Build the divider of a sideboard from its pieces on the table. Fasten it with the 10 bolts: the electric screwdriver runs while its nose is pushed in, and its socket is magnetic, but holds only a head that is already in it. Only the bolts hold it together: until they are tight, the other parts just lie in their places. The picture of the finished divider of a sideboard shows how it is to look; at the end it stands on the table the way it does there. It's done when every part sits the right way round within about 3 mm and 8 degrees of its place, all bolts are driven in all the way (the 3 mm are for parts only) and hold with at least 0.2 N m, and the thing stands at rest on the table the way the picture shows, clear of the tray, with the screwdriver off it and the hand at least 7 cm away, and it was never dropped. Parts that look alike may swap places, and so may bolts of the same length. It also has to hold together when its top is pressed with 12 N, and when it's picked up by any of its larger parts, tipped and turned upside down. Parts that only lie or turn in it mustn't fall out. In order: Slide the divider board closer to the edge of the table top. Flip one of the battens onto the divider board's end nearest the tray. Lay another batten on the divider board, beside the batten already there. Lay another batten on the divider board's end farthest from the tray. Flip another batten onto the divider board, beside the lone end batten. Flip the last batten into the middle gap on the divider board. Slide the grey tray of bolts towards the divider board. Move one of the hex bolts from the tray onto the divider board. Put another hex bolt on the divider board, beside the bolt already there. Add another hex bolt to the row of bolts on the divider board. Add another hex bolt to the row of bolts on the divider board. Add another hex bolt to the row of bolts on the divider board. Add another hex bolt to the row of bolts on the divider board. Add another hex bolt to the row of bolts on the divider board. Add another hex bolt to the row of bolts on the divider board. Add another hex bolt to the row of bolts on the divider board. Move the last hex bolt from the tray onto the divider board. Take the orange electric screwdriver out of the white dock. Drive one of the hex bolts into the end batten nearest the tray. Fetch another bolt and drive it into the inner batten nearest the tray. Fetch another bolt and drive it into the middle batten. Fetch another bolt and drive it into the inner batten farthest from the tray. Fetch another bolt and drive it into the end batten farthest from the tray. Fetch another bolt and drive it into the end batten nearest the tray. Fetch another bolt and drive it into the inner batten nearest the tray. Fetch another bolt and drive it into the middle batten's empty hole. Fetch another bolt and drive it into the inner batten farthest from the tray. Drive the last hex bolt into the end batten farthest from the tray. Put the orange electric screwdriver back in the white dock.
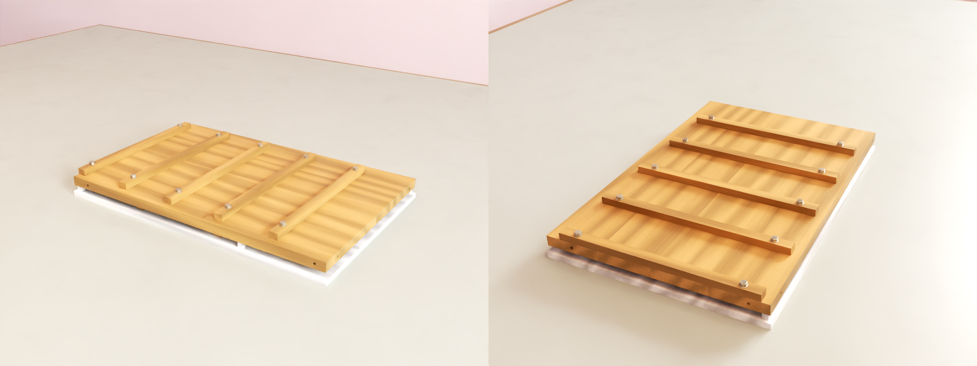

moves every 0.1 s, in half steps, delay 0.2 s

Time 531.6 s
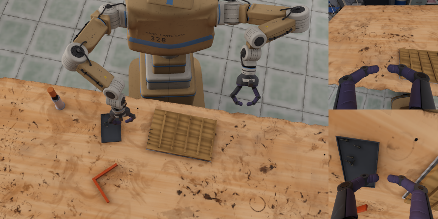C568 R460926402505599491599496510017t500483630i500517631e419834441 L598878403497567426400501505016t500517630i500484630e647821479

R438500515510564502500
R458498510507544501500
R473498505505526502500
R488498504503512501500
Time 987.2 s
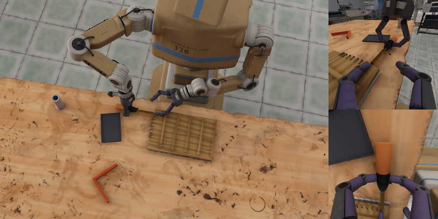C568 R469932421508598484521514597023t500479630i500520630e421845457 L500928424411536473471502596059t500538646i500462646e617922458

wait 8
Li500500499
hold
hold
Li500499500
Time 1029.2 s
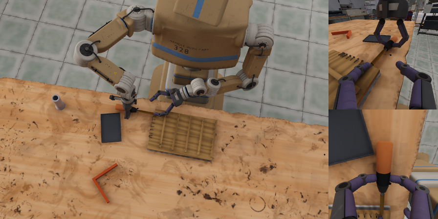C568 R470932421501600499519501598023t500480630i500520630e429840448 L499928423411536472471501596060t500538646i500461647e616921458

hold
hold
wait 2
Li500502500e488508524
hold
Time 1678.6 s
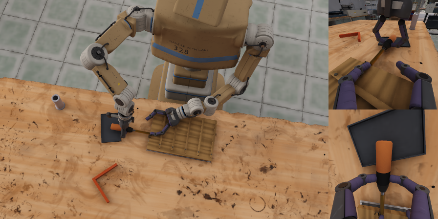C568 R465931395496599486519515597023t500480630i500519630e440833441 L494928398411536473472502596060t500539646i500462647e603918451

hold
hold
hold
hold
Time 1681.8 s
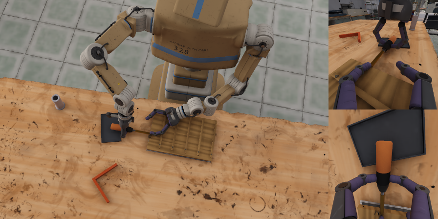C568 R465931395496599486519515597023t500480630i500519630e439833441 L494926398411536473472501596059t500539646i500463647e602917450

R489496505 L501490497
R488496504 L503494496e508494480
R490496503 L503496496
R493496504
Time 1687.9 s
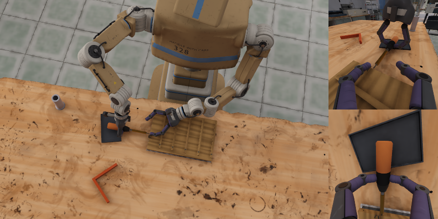C568 R461931396496599486519515597023t500480630i500519630e437833443 L494924397411536473472501596059t500539646i500463647e603916446

hold
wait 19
R501492502 L508492503
R501490502 L515486504
R501482502 L526474507
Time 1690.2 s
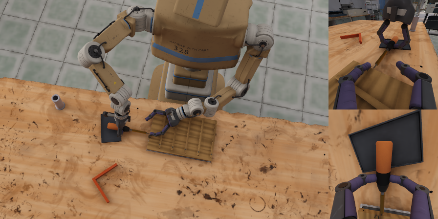C568 R461931396496599486519515597023t500480630i500519630e437833443 L494924397411536473472501596059t500539646i500463647e603916446

R499472503 L538456512
R500458504501502497500 L551444517499500503500
R504446504499504494500 L563438518498502505500e542500486
R516444505497510486500 L573438517498504510500
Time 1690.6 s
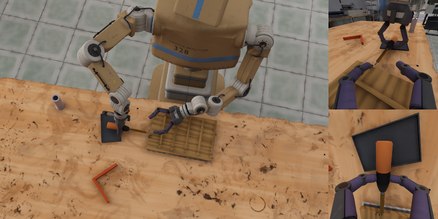C568 R461928395496599486519515597023t500480630i500519630e436832444 L499919398411536473472501596059t500539646i500463647e606917447

R530446505497518477500 L583440514497504513500t500499500i500501500
R543452505499526467500 L588446514496506515500
R554458509498530461500 L589450513496506518500
R554464509501532457500 L590450515497506520500
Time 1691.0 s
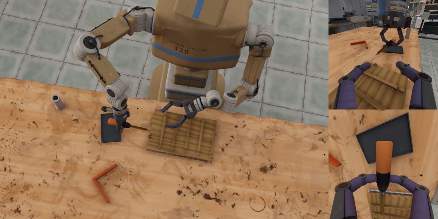C568 R464917396506599484529514595023t500480630i500519630e432827449 L515906401408530473472501596059t500538646i500463647e617917445

R551468508502534456500 L594446517495506521500
R547474508508534458500 L592448518494506519500
R547478508510534457500 L590450519496506518500
R547480508512534458500 L583454518496506518500
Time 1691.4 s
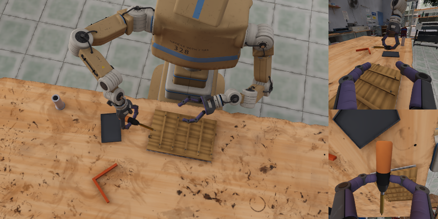C568 R476910397531593480553501585023t500480630i500519630e425831456 L534895404404517476476501597058t500538646i500463647e635917448

R547480508514532457500 L575456516496506518500
R544480507515532459500i500481489 L556466510496504513500
R543482505518532460500 L537478506498502510500
R543484505522532460500 L520486503
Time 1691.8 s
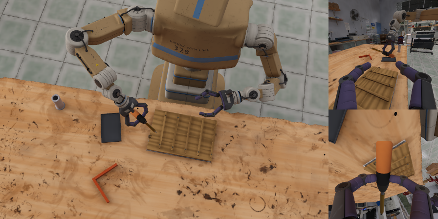C568 R487905399553582477569475568023t500480630i500519630e420838461 L552885408402505479479501598058t500538646i500463647e652913455

R539486507522530460500e489528514 L508492503
R539486507522530460500 L503496501
R539486507525530461500
R539488507526528462500
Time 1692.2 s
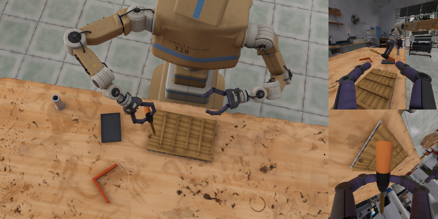C568 R496902399569568474571445545023t500480630i500519630e417845465 L557882409402501480480501598058t500538646i500463647e656911458

R539486507528528461500
R538486508528526461500
R536486509530526462500
R536488509530526462500
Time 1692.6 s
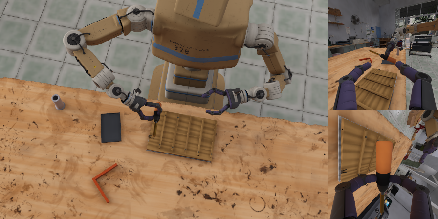C568 R505899400580551469558420516023t500480630i500519630e415851467 L557882409402501480480501598058t500538646i500463647e656911458

R538490508530526462500
R538490508530524462500
R538492508532522461500
R538492508533522463500e508530494
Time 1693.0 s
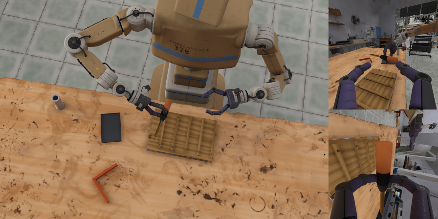C568 R513897401585536463533407487023t500480630i500519630e415859468 L557882409402501480480501598058t500538646i500463647e656911458

R537490506533522463500
R537490506533522463500
R535492507535522462500
R524494508525514474500i500481490
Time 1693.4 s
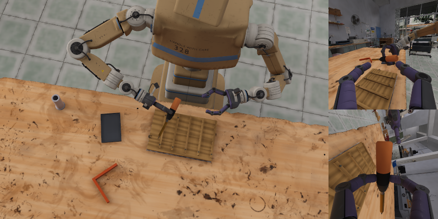C568 R521895402587522455503408460023t500480630i500519630e417866467 L557882409402501480480501598058t500538646i500463647e656911458

R511496504510506488500
hold
hold
hold
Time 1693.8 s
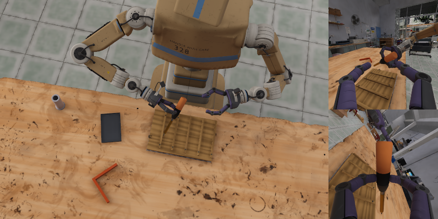C568 R527894403585514449480419445023t500480630i500519630e419872466 L557882409402501480480501598058t500538646i500463647e656911458

hold
R513496504511506490500
R530496507525514474500
R538496508532518466500e528544484
R536496509534520465500
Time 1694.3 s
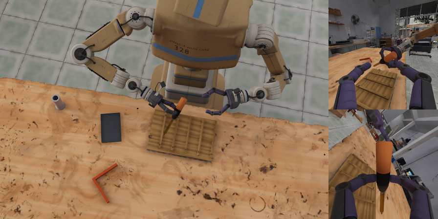C568 R528894403584513448477421443023t500480630i500519630e420873466 L557882409402501480480501598058t500538646i500463647e656911458

R536496509535520462500
R535496507535518462500
R535496507537518461500
R533496508535518462500
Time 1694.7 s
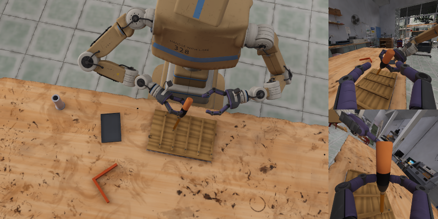C568 R535893404579505438450447431023t500480630i500519630e426884463 L557882409402501480480501598058t500538646i500463647e656911458

R529496508531518464500e551554499
R523496506528516470500
R518496504520510478500
R513494504512506485500
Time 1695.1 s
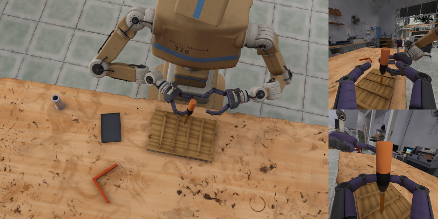C568 R542893404571501429431483430023t500480630i500519630e437896463 L557882409402501480480501598058t500538646i500463647e656911458

R506496504507504492500
hold
hold
hold
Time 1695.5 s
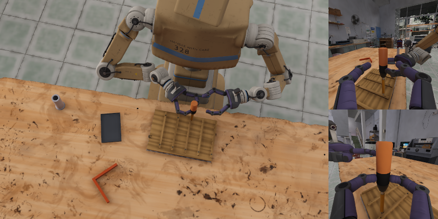C568 R545893405567501426426500433023t500480630i500519630e443902463 L557882409402500480480501598058t500538646i500463647e656911458

hold
hold
hold
Rt500513492
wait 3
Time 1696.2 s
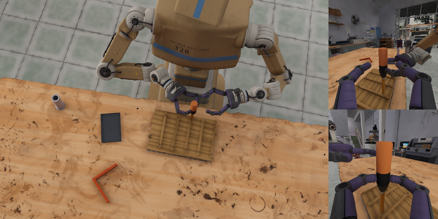C568 R545893405567501426426500433023t500480630i500519630e443902463 L557882409402500480480501598058t500538646i500463647e656911458

hold
hold
hold
hold
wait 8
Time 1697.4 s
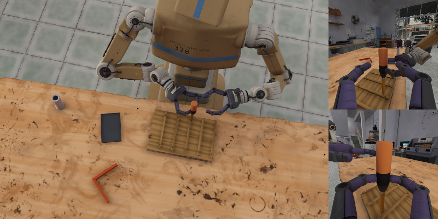C568 R545893405567501426426500433023t500480630i500519630e443902463 L557882409402500480480501598058t500538646i500463647e656911458

hold
hold
hold
hold
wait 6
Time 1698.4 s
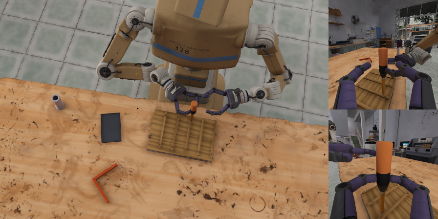C568 R545893405567501426426500433023t500480630i500519630e443902463 L557882409402500480480501598058t500538646i500463647e656911458

L496498502
R500498504 L491498500
R501500506503500501500 L483500497
R501500506504500503500 L470502497
R501502506504500504500 L460504496t500499500i500502500
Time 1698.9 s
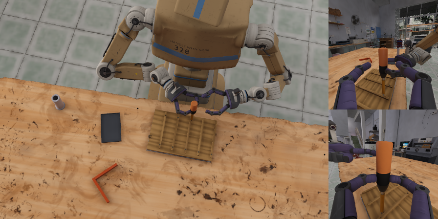C568 R545893405567501426426500433023t500480630i500519630e443902463 L556882409402500480480501598058t500538646i500463647e655912458

R501502506 L459504494t500494500i500508499
L464504496t500490498i500515497
R502498504 L470504497t500499500i500499500
R502498504 L475502499i500495501
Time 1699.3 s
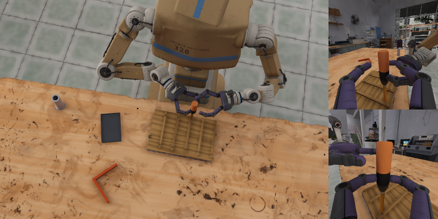C568 R545894405567505426426500433023t500480630i500519630e444902463 L548883407402500480480501598054t500536646i500465646e648914454

L485500501
L492500502
hold
hold
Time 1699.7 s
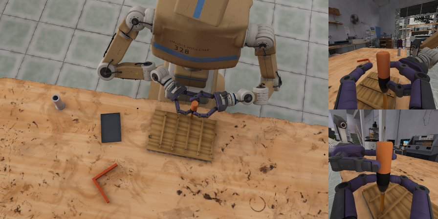C568 R546894406567505426426500433023t500480630i500519630e444903463 L543884406402500480480501598052t500535646i500466646e644915452

hold
hold
hold
hold
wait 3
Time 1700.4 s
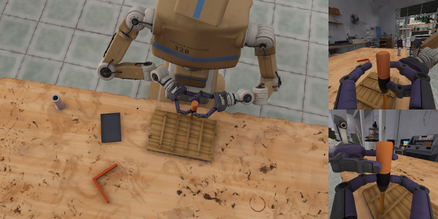C568 R546894406567505426426500433023t500480630i500519630e444903463 L543885406402500480480501598053t500535646i500465647e643916452

hold
hold
hold
hold
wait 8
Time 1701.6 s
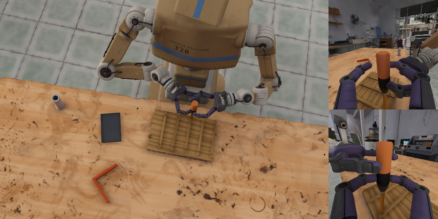C568 R546894406567505426426500433023t500480630i500519630e444903463 L543885406402500480480501598053t500535646i500465647e643916452

hold
hold
hold
hold
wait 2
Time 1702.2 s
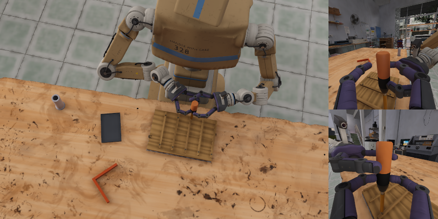C568 R546894406567505426426500433023t500480630i500519630e444903463 L543885406402500480480501598053t500535646i500465647e643916452

hold
hold
hold
Ri500481491
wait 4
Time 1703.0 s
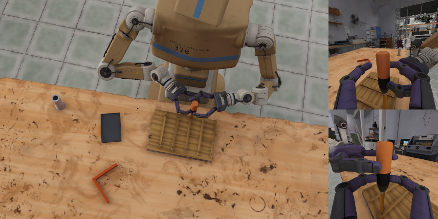C568 R546894406567505426426500433023t500480629i500519630e444903463 L543885406402500480480501598053t500535646i500465647e643916452

hold
Ri500482491
R500498500
Rt500512493
R497496499
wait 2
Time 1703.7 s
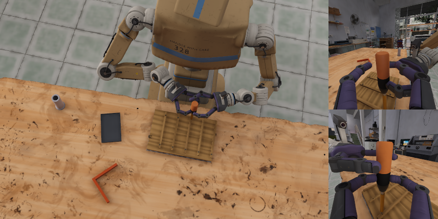C568 R546895405567505426426500433023t500480629i500519630e444902463 L543885406402500480480501598053t500535646i500465647e643916452

hold
hold
hold
hold
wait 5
